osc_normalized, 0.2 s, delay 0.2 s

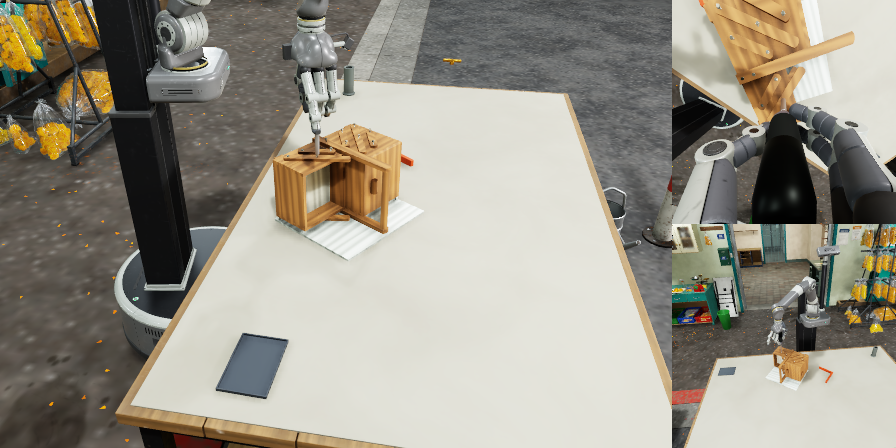R 443 -458 317, -2 0 -100, 41 -91 -1, 19, tips 0 -24 175, 30 15 177, 0 19 177, -30 95 176. Base. Camera 486 -1762 855, 1 84 -55, 100 -1 0

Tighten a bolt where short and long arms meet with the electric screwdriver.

[-0.001, -0.003, -0.013, 0.000, 0.000, 0.000, 0.94, 0.000, 0.000, 0.000, 0.000, 0.000, 0.000, 0.000, 0.000, 0.000, 0.000, 0.000, 0.000, 0.000, 0.000, 0.000]
